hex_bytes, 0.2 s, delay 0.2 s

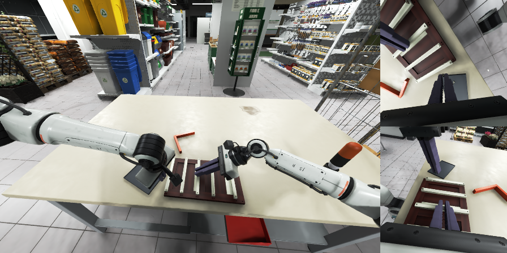R 36 492 314, -75 66 7, 9 -1 100, 7. L -114 475 281, -8 95 29, -53 21 -82, 6. Base. Head 4 38. Camera 530, 0 61 79, 100 0 0

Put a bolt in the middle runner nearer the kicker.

800800800800800800EEB9607D87DE7A69566ACFFF800800800800800
